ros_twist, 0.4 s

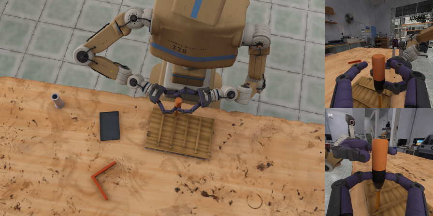R 355 -27 157, 39 92 -4, 92 -39 0, 23, tips 0 -20 130, 0 19 130. L 352 -31 206, 36 -93 0, -93 -36 0, 54, tips 0 36 146, 0 -35 147. Base. Camera 995 -35 1742, -37 -4 -93, -16 99 2

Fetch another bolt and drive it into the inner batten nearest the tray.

right_twist: {linear: {x: 0.000, y: -0.001, z: -0.003}, angular: {x: 0.00, y: 0.00, z: 0.00}}
right_gripper: {position: 0.008}
right_thumb: {thumb_x: 0.000, thumb_y: 0.000, thumb_z: 0.000}
right_index: {index_x: 0.000, index_y: 0.000, index_z: 0.000}
left_twist: {linear: {x: 0.001, y: 0.001, z: -0.006}, angular: {x: 0.00, y: 0.00, z: 0.00}}
left_gripper: {position: 0.042}
left_thumb: {thumb_x: 0.000, thumb_y: -0.019, thumb_z: -0.003}
left_index: {index_x: 0.000, index_y: 0.025, index_z: -0.004}
cmd_vel: {linear: {x: 0.000, y: 0.000}, angular: {z: 0.000}}
